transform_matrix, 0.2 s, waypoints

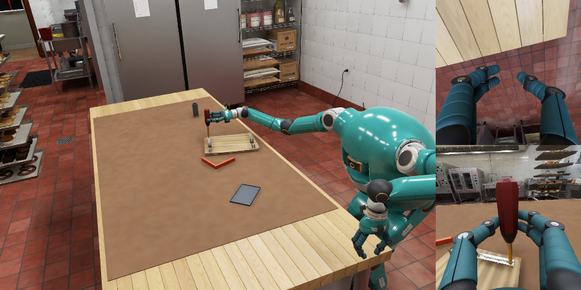R 577 -775 902, 100 -2 0, -2 -100 1, 24, tips 0 -21 146, 12 21 146, -12 20 147. L 411 399 831, 0 0 -100, -96 27 0, 29, tips 0 24 145, 12 -22 146, -12 -23 146. Base. Camera 1092 1041 1669, -26 -85 -45, -94 33 -7
right matrix: 0.001 -0.025 1.000 0.577 0.013 -1.000 -0.025 -0.775 1.000 0.013 0.000 0.902; gripper: 0.024; thumb: 0.000 -0.021 0.146; index: 0.012 0.021 0.146; middle: -0.012 0.020 0.147
left matrix: -0.273 -0.962 0.003 0.411 -0.962 0.273 -0.001 0.399 0.000 -0.003 -1.000 0.831; gripper: 0.029; thumb: 0.000 0.024 0.145; index: 0.012 -0.022 0.146; middle: -0.012 -0.023 0.146
base: 0.000 0.000 0.000

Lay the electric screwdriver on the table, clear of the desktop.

right matrix: 0.001 -0.025 1.000 0.577 0.014 -1.000 -0.025 -0.775 1.000 0.014 -0.001 0.902; gripper: 0.009; thumb: 0.000 0.007 0.132; index: 0.012 0.000 0.137; middle: -0.012 -0.002 0.138
left index: 0.012 -0.023 0.146
